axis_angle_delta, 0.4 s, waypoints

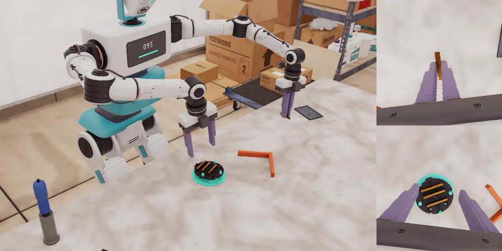R 465 -60 104, -1 19 -98, 29 94 18, 83. L 538 429 62, 1 -6 -100, 35 94 -5, 10. Base. Camera 1202 -1010 911, -55 66 -51, 76 65 1

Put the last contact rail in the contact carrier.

right position: -0.6 0.8 2.3; rotation: 0.40 0.29 -0.87 33.3
left position: -1.6 -8.4 2.5; rotation: -0.91 0.10 0.41 10.3; gripper: 0.8
base: 0.0 0.0 0.0
